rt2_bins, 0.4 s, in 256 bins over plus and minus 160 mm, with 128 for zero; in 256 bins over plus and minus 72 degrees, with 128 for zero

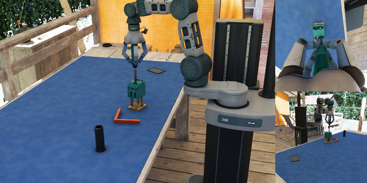R -57 -500 286, 0 0 -100, 91 42 0, 28, tips 0 -20 156, 22 0 157, 0 26 157, -24 0 157. Base. Camera 1505 34 823, -87 -29 -40, -31 95 -3

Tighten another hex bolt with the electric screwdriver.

0 128 128 124 128 128 128 234 128 128 128 128 128 128 128 128 128 128 128 128 128 128 128
